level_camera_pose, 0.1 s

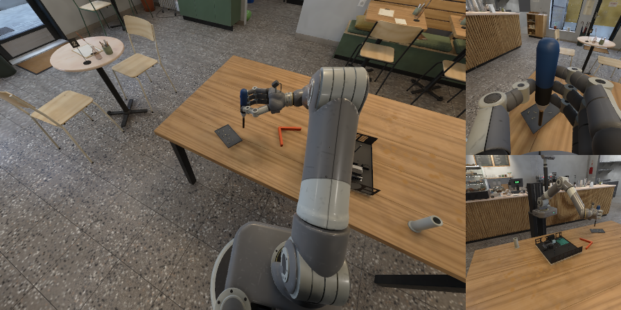R 59 551 649, -97 23 9, 9 -1 100, 25, tips 0 -24 175, 30 24 177, 0 25 177, -30 24 178. Base. Head 12 56. Camera 787, 0 83 56, 100 0 0
R515638412403523509509499600025t500500500i500500500m500500500r500500500 B500500500 E500500

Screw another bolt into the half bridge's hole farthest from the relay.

R503638416403522505505499600010t500523491i500489496m500487496r500484494
